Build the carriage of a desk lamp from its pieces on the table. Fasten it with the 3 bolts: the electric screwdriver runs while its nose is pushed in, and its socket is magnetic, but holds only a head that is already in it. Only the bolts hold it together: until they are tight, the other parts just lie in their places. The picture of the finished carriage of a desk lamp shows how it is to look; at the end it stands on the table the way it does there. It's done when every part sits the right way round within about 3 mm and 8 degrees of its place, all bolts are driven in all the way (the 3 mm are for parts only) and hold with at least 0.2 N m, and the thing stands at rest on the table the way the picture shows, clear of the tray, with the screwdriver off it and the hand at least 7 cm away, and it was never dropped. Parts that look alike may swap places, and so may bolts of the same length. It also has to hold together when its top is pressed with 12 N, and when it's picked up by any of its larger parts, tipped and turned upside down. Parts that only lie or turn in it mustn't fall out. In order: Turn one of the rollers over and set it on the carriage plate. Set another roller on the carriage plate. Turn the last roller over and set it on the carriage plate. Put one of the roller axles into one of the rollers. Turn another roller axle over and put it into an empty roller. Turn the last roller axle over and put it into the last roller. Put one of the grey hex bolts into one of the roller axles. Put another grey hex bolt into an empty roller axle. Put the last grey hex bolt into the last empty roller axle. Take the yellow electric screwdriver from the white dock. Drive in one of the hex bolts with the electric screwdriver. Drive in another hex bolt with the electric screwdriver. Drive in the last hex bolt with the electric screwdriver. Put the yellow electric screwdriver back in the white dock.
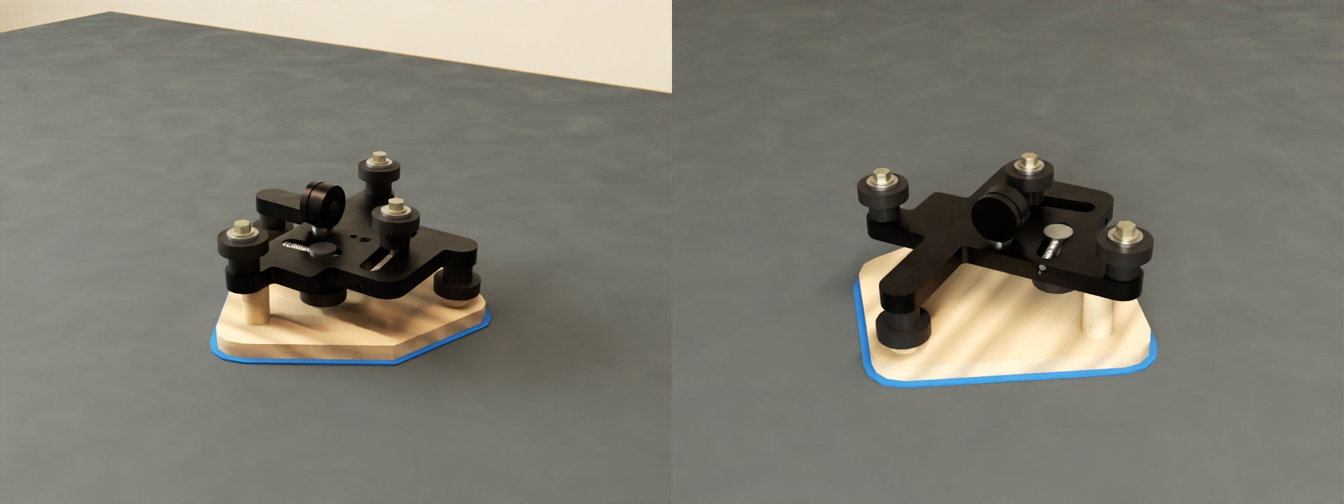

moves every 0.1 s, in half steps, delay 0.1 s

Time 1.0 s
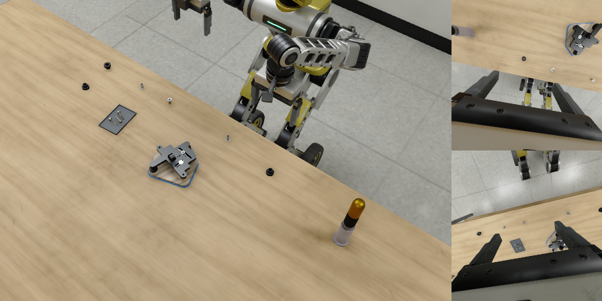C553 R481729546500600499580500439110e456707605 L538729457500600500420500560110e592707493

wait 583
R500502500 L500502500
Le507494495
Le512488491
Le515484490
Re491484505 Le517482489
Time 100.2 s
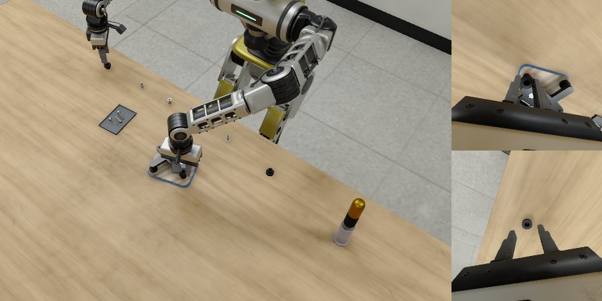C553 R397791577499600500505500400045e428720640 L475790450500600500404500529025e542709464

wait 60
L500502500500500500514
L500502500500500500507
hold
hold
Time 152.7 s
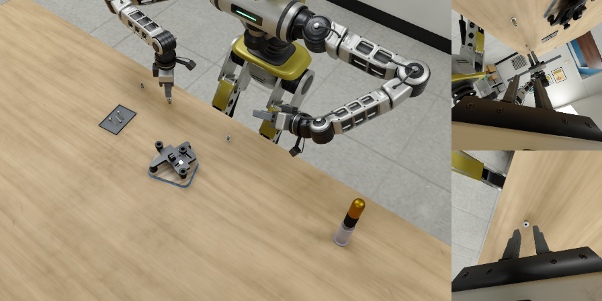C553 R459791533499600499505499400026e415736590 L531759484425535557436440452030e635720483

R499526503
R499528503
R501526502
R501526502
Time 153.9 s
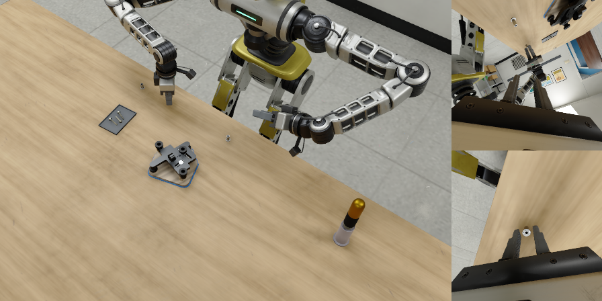C553 R458801533500600500505500400016e416740592 L531759484425535557436440452030e635720483

hold
hold
R500500500500500500494
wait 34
R500498500
R500494500
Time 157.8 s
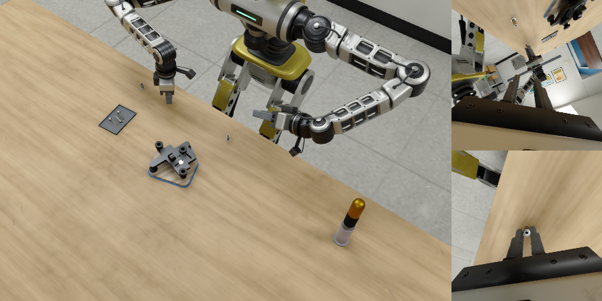C553 R458801533500600499505499400016e416740591 L531759484425535557436440452030e635720483

R500486500
R501474497
R504464492
R507458480498498501500
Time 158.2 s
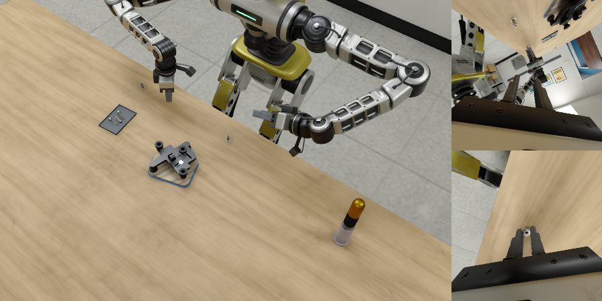C553 R459795532500600499505499400016e415738591 L531759484425535557436440452030e635720483

R510456464496496500500e499480464
R513456444492494501500
R517458427490494502500
R521462415490494502500
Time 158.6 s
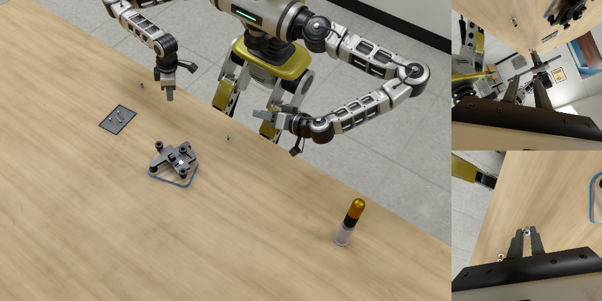C553 R462786521499600494509494401016e416735580 L531759484425535557436440452030e635720483

R523464408488492502500
R524466405488492502500
R524468405488492502500
R522474406486492503500
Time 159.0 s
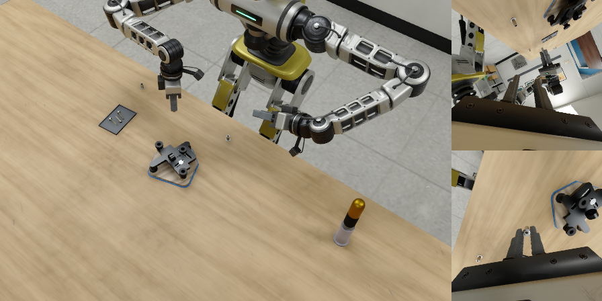C553 R467779501498599487515487402016e421733563 L531759484425535557436440452030e635720483

R522480406486492503500
R525490407488492502500
R524498410488494502500
R518510423490496502500
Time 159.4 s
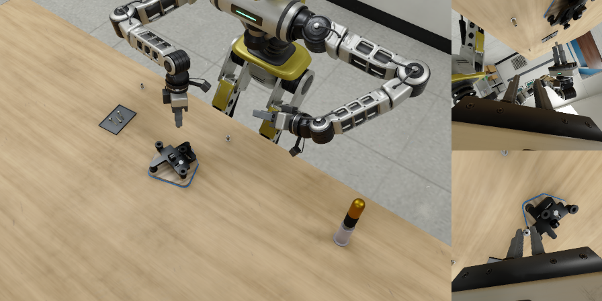C553 R472776481497598478520479404016e430731550 L531759484425535557436440452030e635720483

R514518441492496501500
R509524462494496500500
R506524476496498501500
R502520489
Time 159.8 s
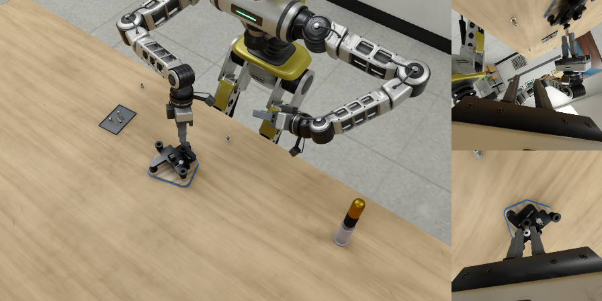C553 R474780472497597474523475406016e434733545 L531759484425535557436440452030e635720483

R501514497
R499508503
hold
R500500500
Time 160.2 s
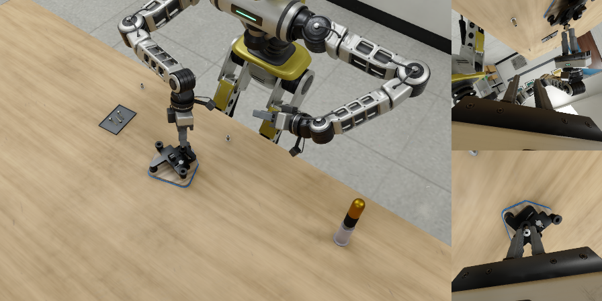C553 R475782472497596474523475406016e435734545 L531759484425535557436440452030e635720483

hold
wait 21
R499504498
R499508496
R499510496
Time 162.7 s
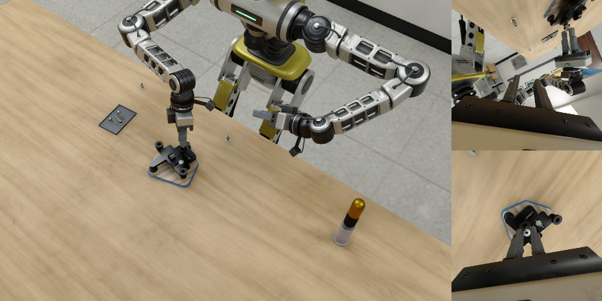C553 R474783471497597474523475406016e435734545 L531759484425535557436440452030e635720483

R499510498
R500508500
R500506500
R501504502
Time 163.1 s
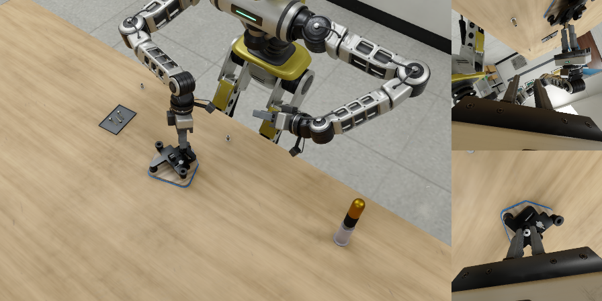C553 R474785471497597474523475406016e435735545 L531759484425535557436440452030e635720483

R501502504
R501502504502500499500
R499502503506500498500
R500504500512500498500
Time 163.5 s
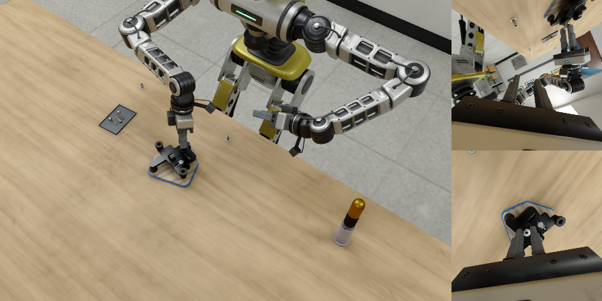C553 R474785472498597477522478405016e435735545 L531759484425535557436440452030e635720483

R501504497519500499500
R500504496523500498500
R500504494525500497500
R498504494523500498500
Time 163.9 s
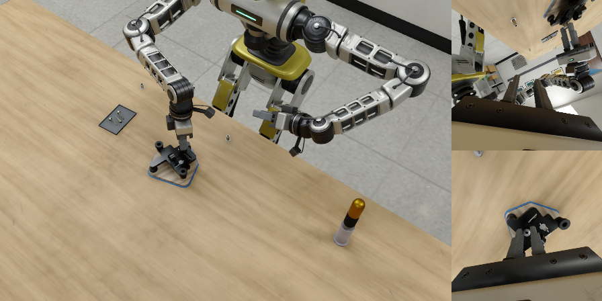C553 R474786471499600492522492403016e441734539 L531759484425535557436440452030e635720483

R501506497516500498500
R500508500508500499500
R500508500
R500506500
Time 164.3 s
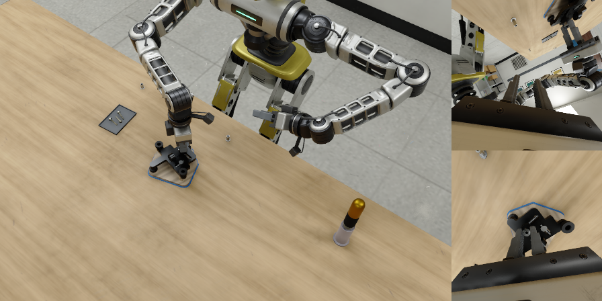C553 R474788471500600500522500403016e444733537 L531759484425535557436440452030e635720483

R500506500
hold
hold
hold
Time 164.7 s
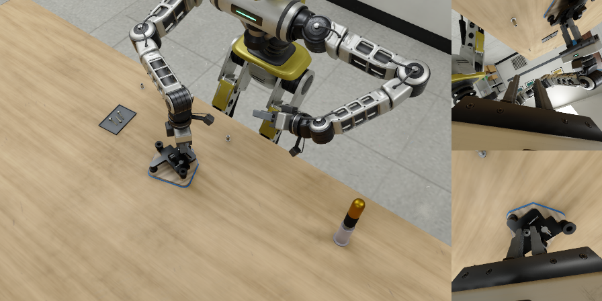C553 R474789471500600499522499403016e444734537 L531759484425535557436440452030e635720483

hold
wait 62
R500500500500500500514
R500500500500500500510
hold
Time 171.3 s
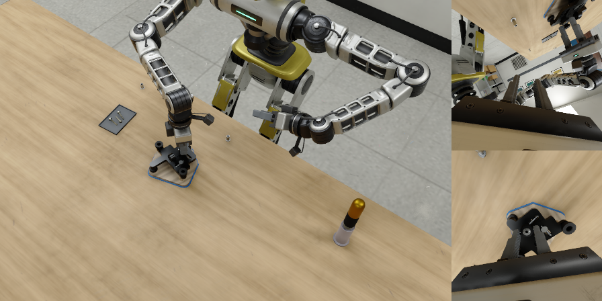C553 R474789471500600499522499402025e444734537 L531759484425535557436440452030e635720483

hold
L498502501499500498500
R500496500 L494506502496500495500
R500488500 L491512504492500490503
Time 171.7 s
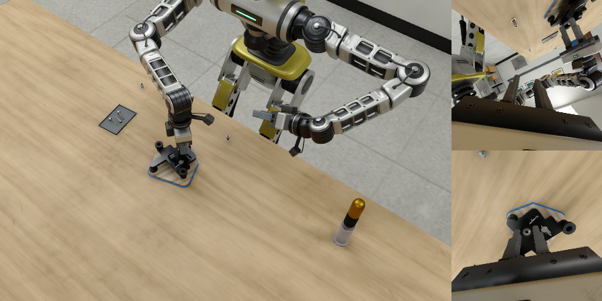C553 R474788471500600499522499403026e444734537 L531760484426538556434441453030e635720483

R501476502 L483520506486500480500
R498464505 L476528511479500472496
R490456519 L471536515471500464500
R481454535 L467542515467500459500
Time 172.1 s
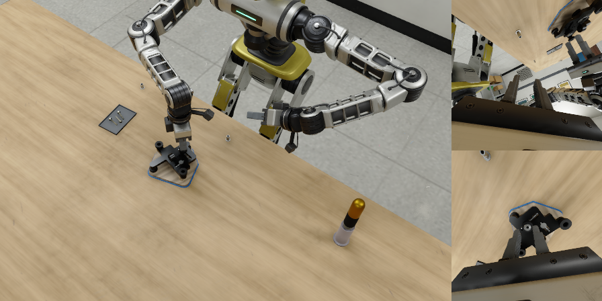C553 R474781472500600499522499402026e442730538 L526766486435558550424448461029e631723478

R472460556 L465542515467500457500e435522441
R464468574 L466542513466498455500
R458476586 L468542512465498453500
R454478592 L468542512466498455500
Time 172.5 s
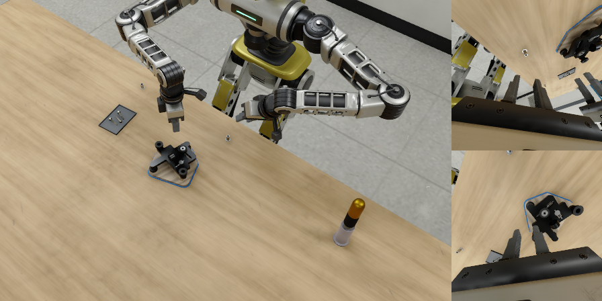C553 R466774487500600499522499402026e430728549 L519775490459586532410468472029e613727465

R455480596 L469538509464498456500
R456482598 L471538507465498458500
R454484599 L473538508469500463500
R451484597 L479540508475500469500e386502487
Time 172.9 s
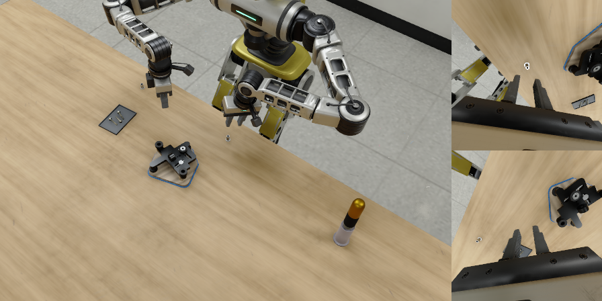C553 R455769510500600498522499402026e418727568 L512784492491599506403493477029e584730455

R453482597 L486538508483500478500
R456482593 L491534505491500486500
R463484582 L497524503495500493500
R468490570 L498516501
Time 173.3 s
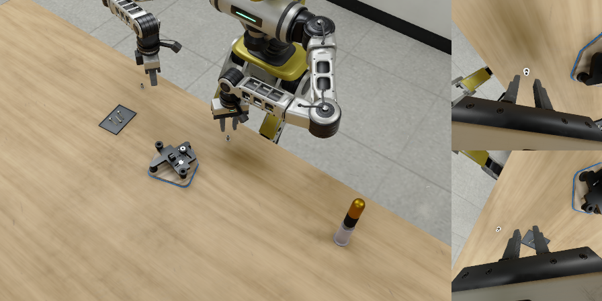C553 R447766527500600498522499402026e413726590 L510790493500600500403500477029e572732455

R478492549 L500508500
R485494529
hold
R499500503
